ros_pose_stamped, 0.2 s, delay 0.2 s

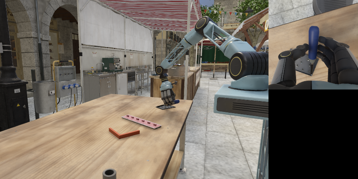R 567 -381 833, -37 6 -93, 17 99 0, 25, tips 0 -26 175, 30 23 178, 0 23 178, -30 23 178. Base. Camera 82 1012 1177, 51 -84 -16, -86 -52 0
pose: {position: {x: 0.5671, y: -0.3813, z: 0.8330}, orientation: {x: -0.085, y: -0.978, z: -0.015, w: 0.192}}
gripper: {position: 0.0252}
thumb: {thumb_x: 0.0000, thumb_y: -0.0257, thumb_z: 0.1752}
index: {index_x: 0.0303, index_y: 0.0230, index_z: 0.1781}
middle: {middle_x: 0.0000, middle_y: 0.0228, middle_z: 0.1777}
ring: {ring_x: -0.0303, ring_y: 0.0227, ring_z: 0.1778}
base: {forward: 0.0000, left: 0.0000, turn_left: 0.000}

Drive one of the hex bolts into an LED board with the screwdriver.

pose: {position: {x: 0.5722, y: -0.3819, z: 0.8320}, orientation: {x: -0.086, y: -0.977, z: -0.016, w: 0.193}}
gripper: {position: 0.0104}
thumb: {thumb_x: 0.0000, thumb_y: -0.0014, thumb_z: 0.1654}
index: {index_x: 0.0303, index_y: 0.0106, index_z: 0.1738}
middle: {middle_x: 0.0000, middle_y: 0.0081, middle_z: 0.1727}
ring: {ring_x: -0.0303, ring_y: 0.0080, ring_z: 0.1731}
